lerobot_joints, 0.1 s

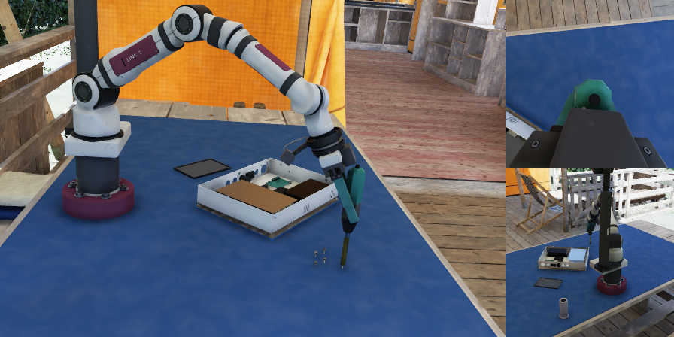R joints 27 50 70 1 40 -32, 560 -252 131, 44 -11 -89, -22 -97 0, 34. Camera 283 -1167 557, 7 93 -35, 100 -5 8
{"j1.pos": 26.9, "j2.pos": 49.9, "j3.pos": 69.8, "j4.pos": 1.3, "j5.pos": 39.6, "j6.pos": -31.7, "grip.pos": 43}

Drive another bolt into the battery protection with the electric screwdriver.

{"j1.pos": 26.8, "j2.pos": 49.6, "j3.pos": 69.7, "j4.pos": 1.0, "j5.pos": 40.0, "j6.pos": -31.6, "grip.pos": 0}
